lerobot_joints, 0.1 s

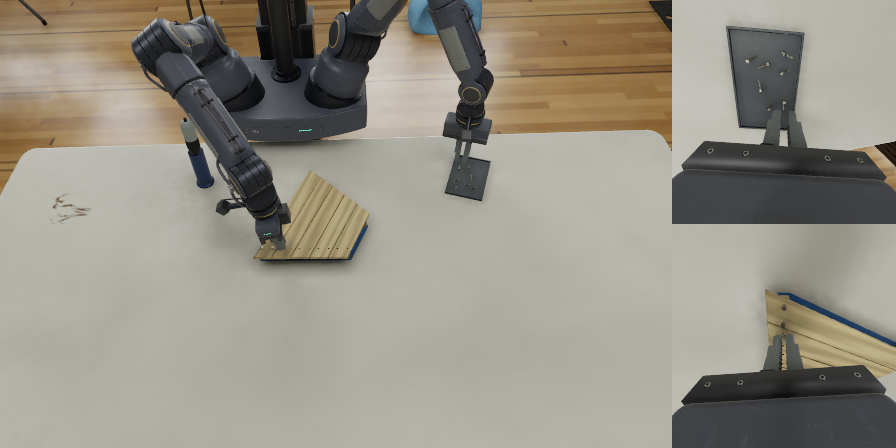R joints -13 63 12 70 -26 55 -60, 560 15 57, -1 15 -99, -100 -9 0, 6. L joints 14 27 -45 115 14 29 95, 276 475 41, -1 0 -100, -35 -94 0, 9. Torso joints 478. Base. Camera 1290 173 1011, -63 -2 -77, 1 100 -4
{"right_j1.pos": -12.7, "right_j2.pos": 63.0, "right_j3.pos": 11.7, "right_j4.pos": 69.8, "right_j5.pos": -25.9, "right_j6.pos": 55.1, "right_j7.pos": -60.2, "right_grip.pos": 5, "left_j1.pos": 13.8, "left_j2.pos": 27.4, "left_j3.pos": -45.0, "left_j4.pos": 115.3, "left_j5.pos": 14.4, "left_j6.pos": 28.9, "left_j7.pos": 95.5, "left_grip.pos": 8, "t1.pos": 478.4, "forward.pos": 0.0, "left.pos": 0.0, "turn_left.pos": 0.0}

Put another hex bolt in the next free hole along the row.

{"right_j1.pos": -12.7, "right_j2.pos": 63.1, "right_j3.pos": 11.7, "right_j4.pos": 69.8, "right_j5.pos": -25.9, "right_j6.pos": 55.0, "right_j7.pos": -60.2, "right_grip.pos": 0, "left_j1.pos": 13.7, "left_j2.pos": 27.5, "left_j3.pos": -45.0, "left_j4.pos": 115.3, "left_j5.pos": 14.4, "left_j6.pos": 28.9, "left_j7.pos": 95.5, "left_grip.pos": 9, "t1.pos": 478.4, "forward.pos": 0.0, "left.pos": -0.2, "turn_left.pos": 0.0}
